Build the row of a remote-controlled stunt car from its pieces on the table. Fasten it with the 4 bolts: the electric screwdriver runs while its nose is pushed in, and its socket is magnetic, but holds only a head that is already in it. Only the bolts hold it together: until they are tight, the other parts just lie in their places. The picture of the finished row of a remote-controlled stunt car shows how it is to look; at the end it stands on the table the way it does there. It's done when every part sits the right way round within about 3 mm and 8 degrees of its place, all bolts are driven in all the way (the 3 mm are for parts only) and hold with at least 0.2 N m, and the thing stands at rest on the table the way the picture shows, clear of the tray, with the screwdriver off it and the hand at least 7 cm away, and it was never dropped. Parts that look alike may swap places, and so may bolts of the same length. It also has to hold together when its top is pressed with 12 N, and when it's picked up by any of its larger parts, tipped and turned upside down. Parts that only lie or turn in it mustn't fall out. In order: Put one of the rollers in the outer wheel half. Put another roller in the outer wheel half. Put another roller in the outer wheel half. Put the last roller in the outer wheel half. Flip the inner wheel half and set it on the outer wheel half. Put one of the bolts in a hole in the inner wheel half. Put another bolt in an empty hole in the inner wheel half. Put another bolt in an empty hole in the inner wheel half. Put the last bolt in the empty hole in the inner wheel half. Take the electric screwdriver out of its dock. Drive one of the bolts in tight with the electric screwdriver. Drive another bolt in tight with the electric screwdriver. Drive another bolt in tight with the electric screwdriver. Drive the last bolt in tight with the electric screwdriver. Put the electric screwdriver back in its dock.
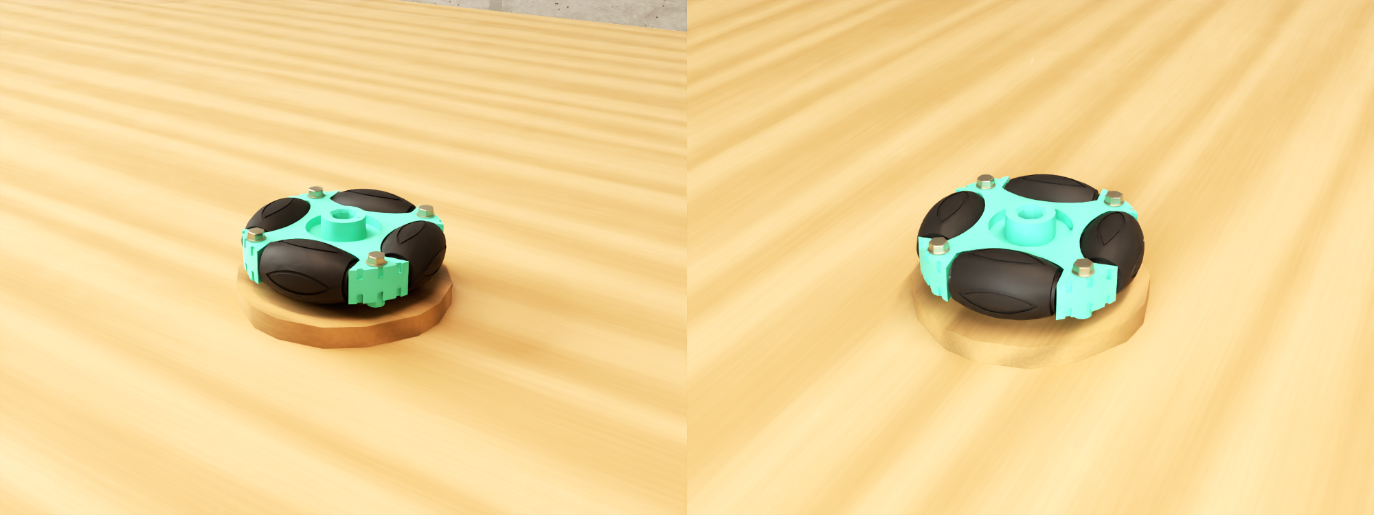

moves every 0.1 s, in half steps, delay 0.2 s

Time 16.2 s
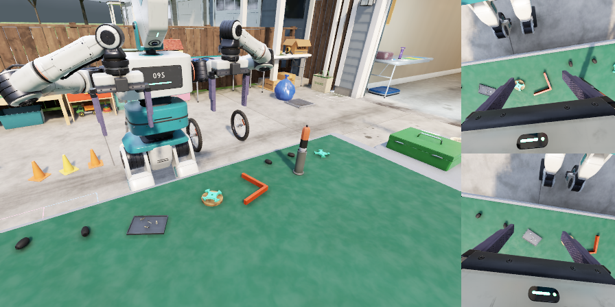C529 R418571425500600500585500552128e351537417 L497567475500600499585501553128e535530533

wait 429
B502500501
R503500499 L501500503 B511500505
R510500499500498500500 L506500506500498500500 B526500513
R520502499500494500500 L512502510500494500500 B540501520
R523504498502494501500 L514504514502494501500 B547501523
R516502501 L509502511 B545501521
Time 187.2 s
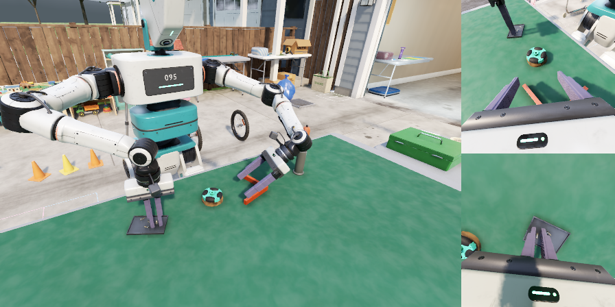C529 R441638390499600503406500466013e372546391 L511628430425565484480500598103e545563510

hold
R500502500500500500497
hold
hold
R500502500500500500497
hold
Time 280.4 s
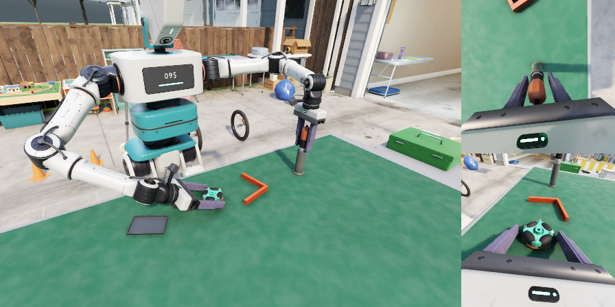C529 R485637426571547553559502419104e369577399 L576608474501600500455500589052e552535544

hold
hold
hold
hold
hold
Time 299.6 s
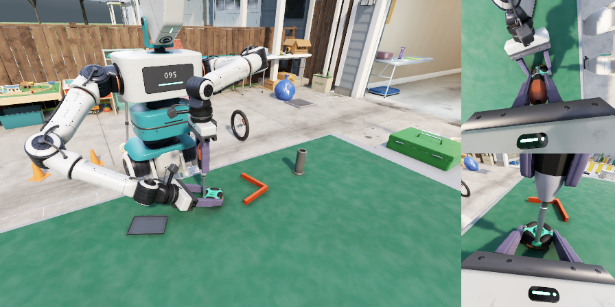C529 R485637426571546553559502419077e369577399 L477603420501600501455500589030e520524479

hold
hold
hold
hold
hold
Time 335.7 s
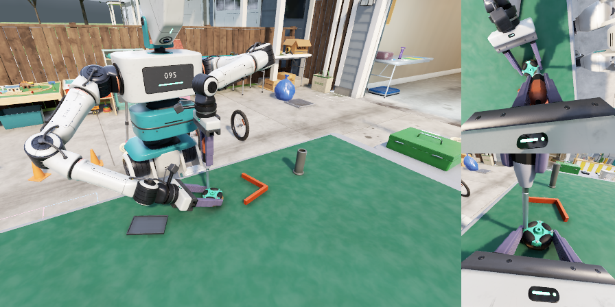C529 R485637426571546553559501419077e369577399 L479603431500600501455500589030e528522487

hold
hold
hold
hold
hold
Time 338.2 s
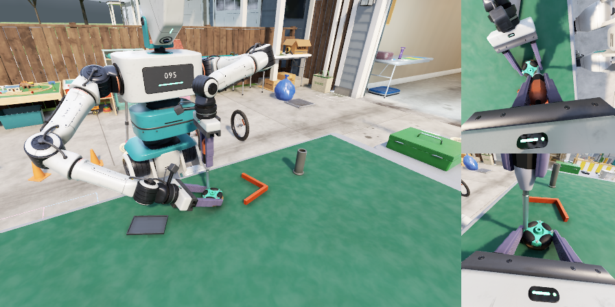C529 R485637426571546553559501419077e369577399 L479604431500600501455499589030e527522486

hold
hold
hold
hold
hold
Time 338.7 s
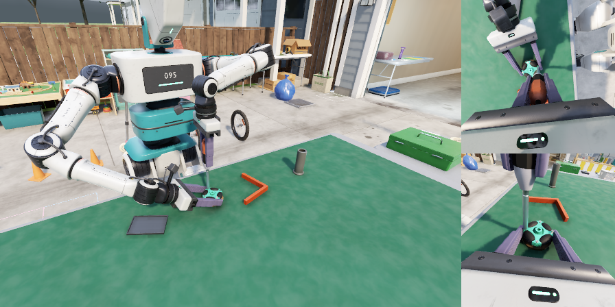C529 R485637426571546553559501419077e369577399 L479604431500600501455500589030e527522486

hold
hold
hold
hold
hold
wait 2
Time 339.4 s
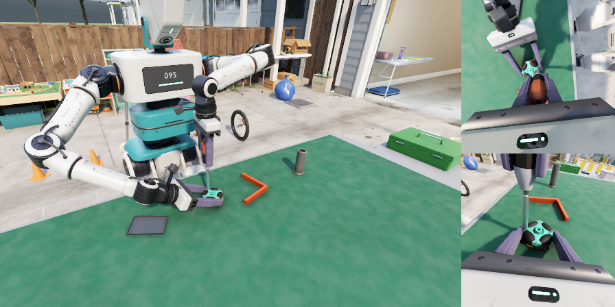C529 R485637426571546553559501419077e369577399 L479604431500600501455500589030e527522486

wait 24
L502504501
L500498500
L500496500
L500494500
L500490500
L500486500
L500488500
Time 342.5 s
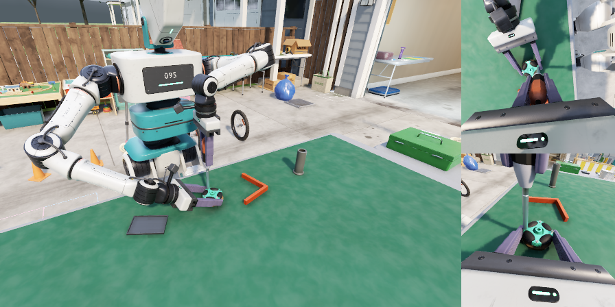C529 R485637426571546553559501419077e369577399 L479603431501600500455500589030e527522487

hold
hold
hold
hold
hold
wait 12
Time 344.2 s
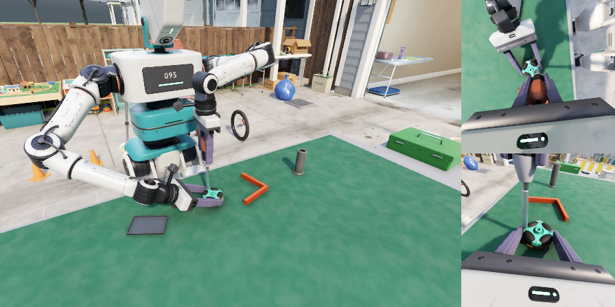C529 R485637426571546553559501420077e369577399 L479601431501600501455500589030e527521487

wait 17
L504488495
L507476488
L519478472
L530490455
L532498452
L527498458
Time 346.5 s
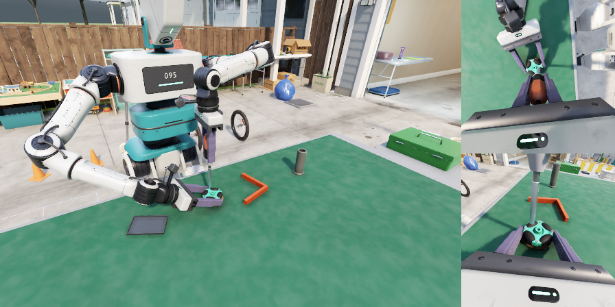C529 R485637426571546553559501420077e369577399 L483598425500600501455499589030e526521485

L520502470
L513506480
L509508489
L504510495
L501508498
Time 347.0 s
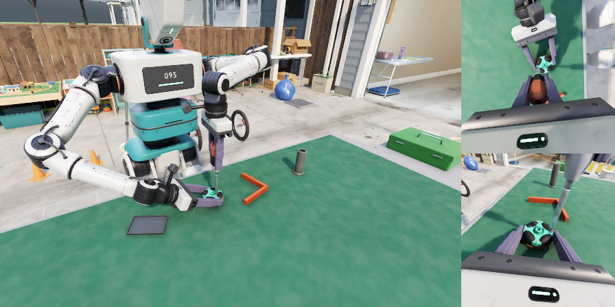C529 R485637426571546553559501420077e369577399 L488599418500600501455499589030e524523483

hold
hold
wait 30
L501500498
L501502498
hold
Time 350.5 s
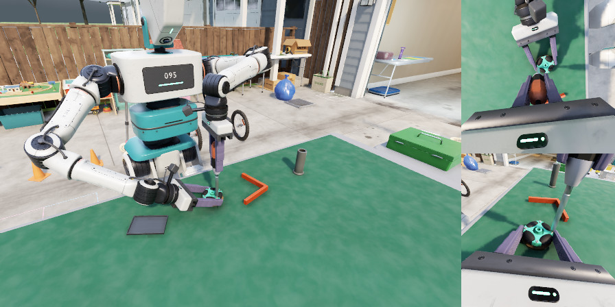C529 R485637426571546553559501420077e369577399 L488600417501600501455500589030e524524483

L500502500
L500504500
L498504499
L498504499
L500506500
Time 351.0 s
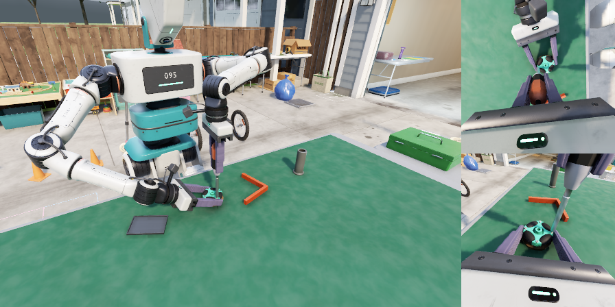C529 R485637426571546553559501420077e369577399 L488601417501600501455500589030e524525482

L500510500
L500512500
L500514500
L502514501
hold
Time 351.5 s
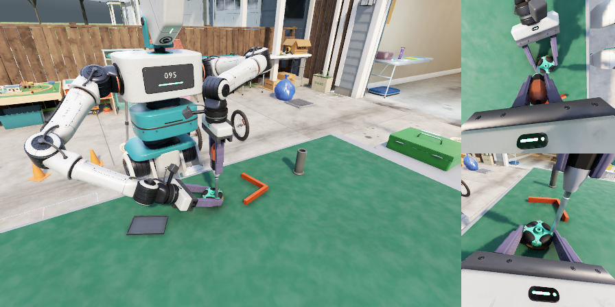C529 R485637426571546553559502419077e369577399 L488602417501600501455500589030e524525482

L500510500
L500510500
hold
hold
hold
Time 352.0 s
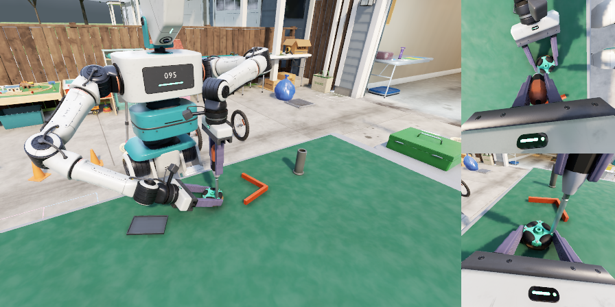C529 R485637426571546553559502419077e369577399 L488603417501600501455500589030e524526482

hold
hold
hold
hold
L500510500
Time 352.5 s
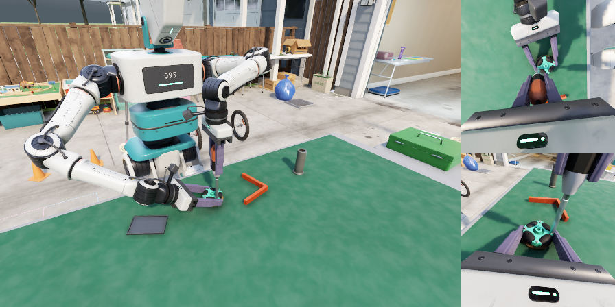C529 R485637426571546553559502419077e369577399 L488603417501600501455500589030e524526482

hold
hold
hold
hold
L500510500
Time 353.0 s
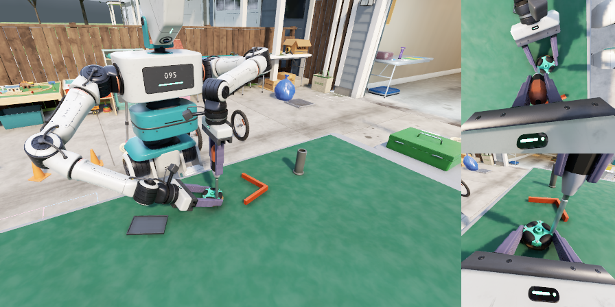C529 R485637426571546553559502419077e369577399 L488603417501600501455500589030e524526482

hold
hold
hold
L500510500
hold
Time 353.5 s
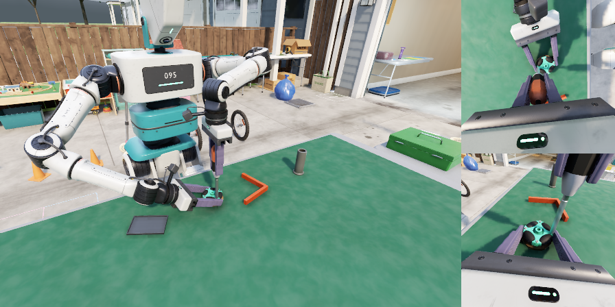C529 R485637426571546553559502419077e369577399 L488603417501600501455500589030e524526482

L500510500
L500510500
hold
L500510500
hold
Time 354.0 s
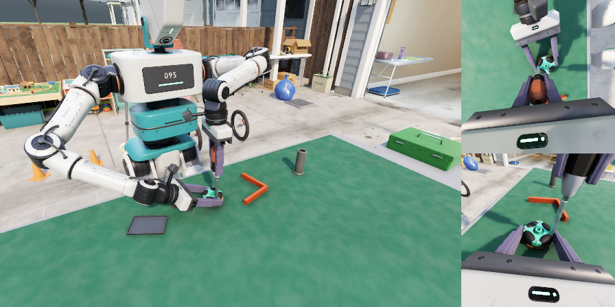C529 R485637426571546553559502419077e369577399 L488604417501600501455500589030e524526482

L500510500
hold
L500510500
hold
L500510500
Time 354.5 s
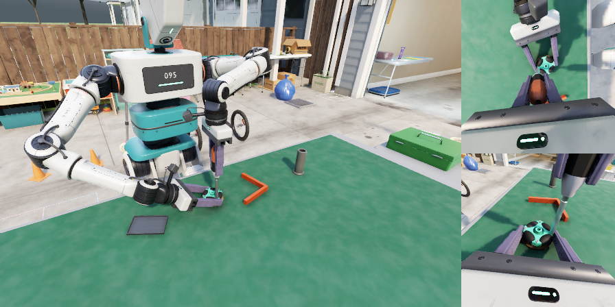C529 R485637426571546553559502419077e369577399 L488604417501600501455500589030e524526482

hold
L500510500
hold
hold
hold
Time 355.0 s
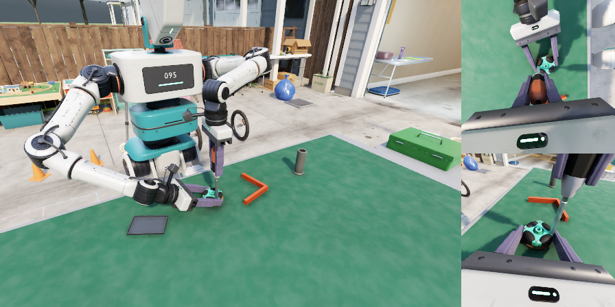C529 R485637426571546553559502419077e369577399 L488604417501600501455500589030e524526482

hold
hold
hold
hold
hold
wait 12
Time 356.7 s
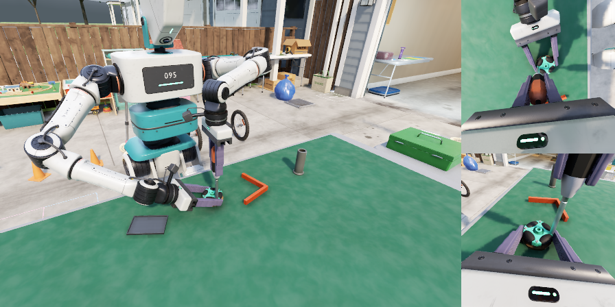C529 R485637426571546553559502419077e369577399 L488604417501600501455500589030e524526482

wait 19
L500506500
L500500500
L503496500
L503494500
L503492500
L502486501
L502484501
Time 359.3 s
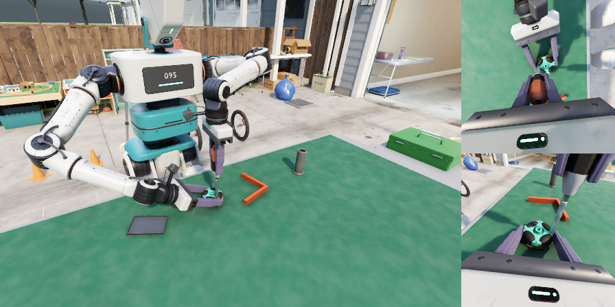C529 R485637426571546553559501419077e369577399 L488603417500600501455499589030e524526482

L500490500
hold
hold
hold
hold
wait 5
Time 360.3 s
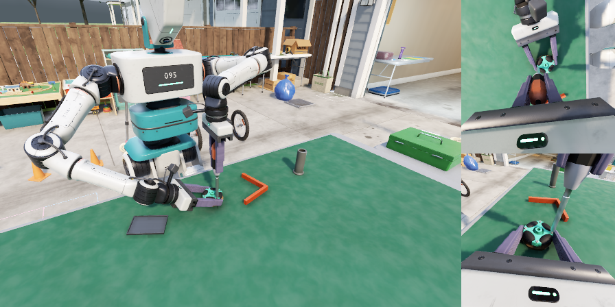C529 R485637426571546553559501420077e369577399 L488601417501600501455500589030e524525482

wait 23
L500494500
L500476500
L502454501e495472506
L512430504
L527418514
L552436530
L574464545
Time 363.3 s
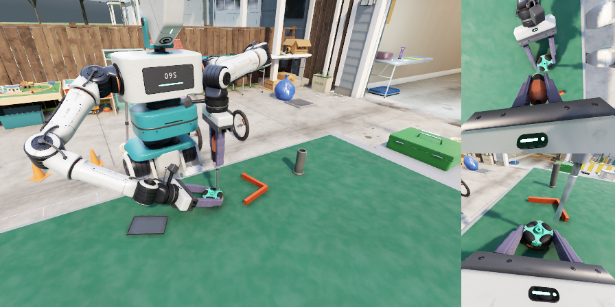C529 R485637426571546553559501420077e369577399 L490589418501600500455500589030e525518486

L587482555
L590490557
L590492557e546500571
L589490559
L587490557
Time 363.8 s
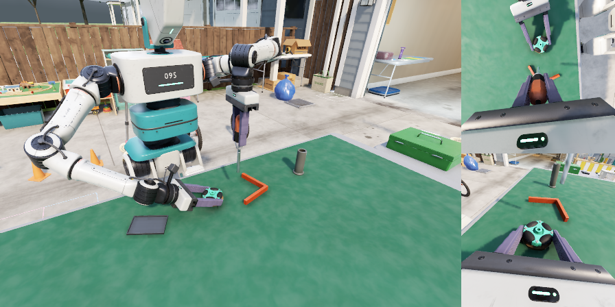C529 R485637426571546553559501420077e369577399 L509582430500600500455500589030e536517500

L586490556
L588488556
L591488555e519504563
L593490557
L593488557
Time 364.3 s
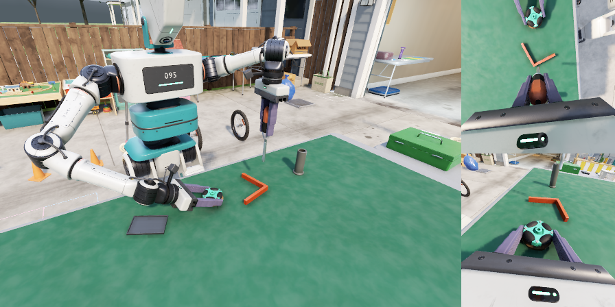C529 R485637426571546553559501420077e369577399 L534579446500600500455500589030e546519520

L592490558
L590490557
L587490555
L580492550e501502531
L565498540
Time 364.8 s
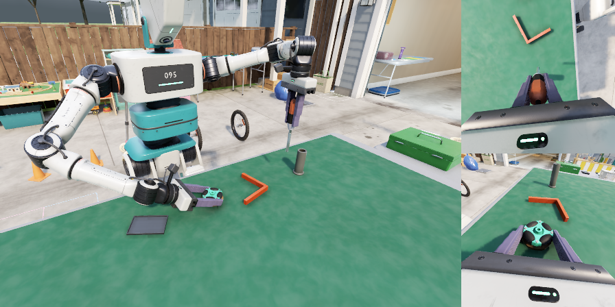C529 R485637426571546553559501420077e369577399 L562577464500600500455500589030e550523538

L550504531
L531514519
L514518508
L504512501
hold
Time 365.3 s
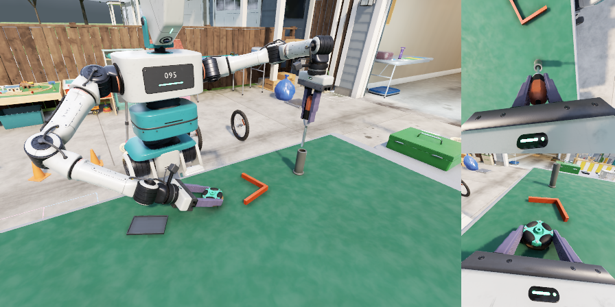C529 R485637426571546553559501420077e369577399 L575578473500600500455500589030e550524542

hold
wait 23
L500500500
L500506500
L500514500
L502522501
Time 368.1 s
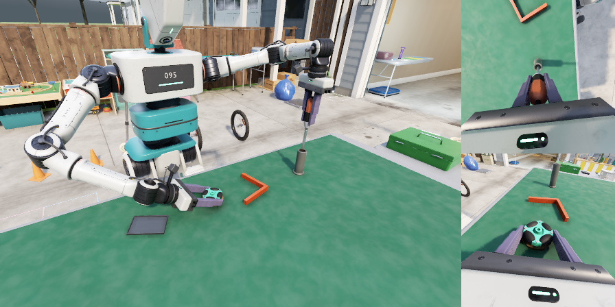C529 R485637426571546553559501420077e369577399 L576580473501600500455500589030e551525542

L503532500
L500548500
L500560500
L500566500
L503566500
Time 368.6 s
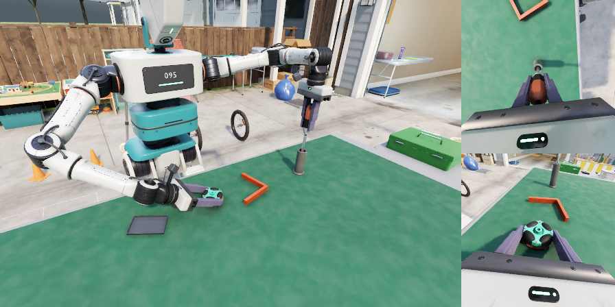C529 R485637426571546553559501420077e369577399 L576588473501600501455500589030e551528543

L501556498
L500544497
L500532497e501504498
L498524499
L498514499
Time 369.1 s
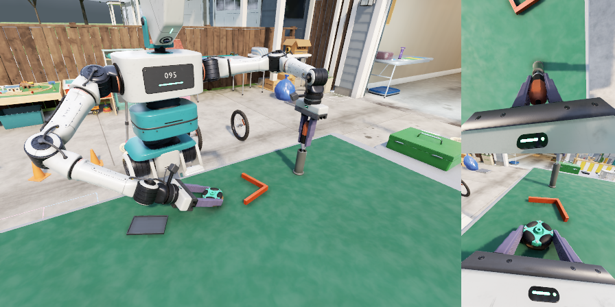C529 R485637426571546553559501420077e369577399 L576605473501600501455500589030e552534543

L500508500
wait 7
L501502498
hold
hold
hold
hold
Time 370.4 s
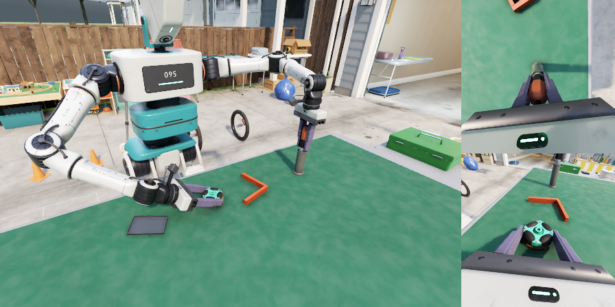C529 R485637426571546553559501419077e369576399 L576608473500600501455500589030e552534543

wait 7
R498502499500500503523 L501500498500500500522
L501502498
hold
hold
R501500498
hold
hold
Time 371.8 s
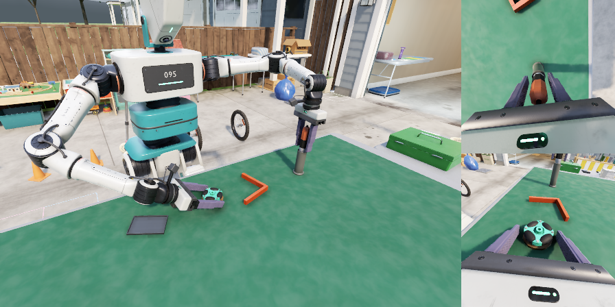C529 R485637426571547553559502420100e369576399 L576609472501600501455500589052e552534543

R494494495 L488500496
R481484488 L468502486
R463470476 L448500475
R447460464 L435502470
R437454454 L441502472
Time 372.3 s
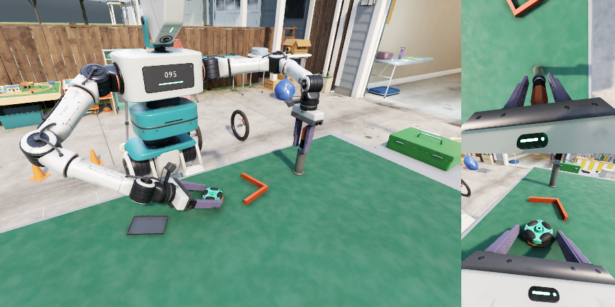C529 R482634424570547553559502420100e367575399 L571609470501600501455500589052e552534542

R434454449 L456500476
R438458452 L474500485
R444466462
R458474470
R470482477 L500500500
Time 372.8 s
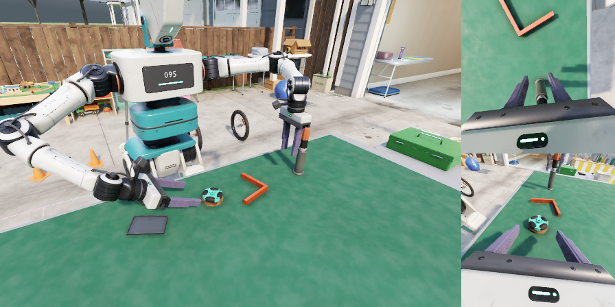C529 R463622410571547553559502419100e350565400 L559609464501600501455500589052e552534538

R481488485
hold
hold
hold
hold
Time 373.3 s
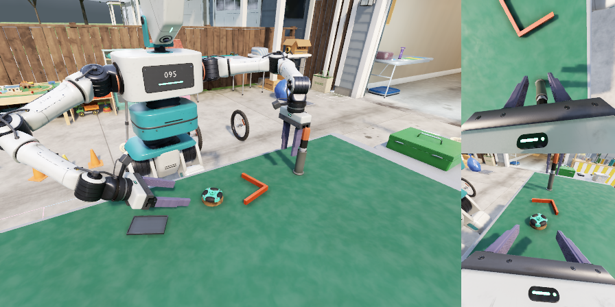C529 R459619407571547553559502419100e346563401 L559609464500600501455500589052e552534538

hold
hold
hold
hold
hold
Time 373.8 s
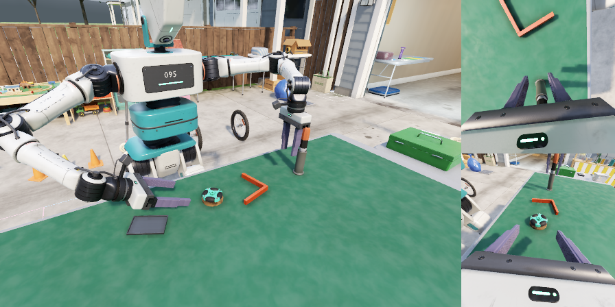C529 R459619407571547553559502419100e347563400 L559609464500600501455500589052e552534538

hold
hold
hold
hold
hold
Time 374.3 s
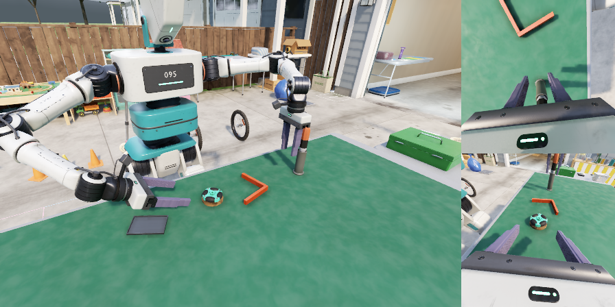C529 R459619407571547553559502419100e347563400 L559609464500600501455500589052e552534538

done
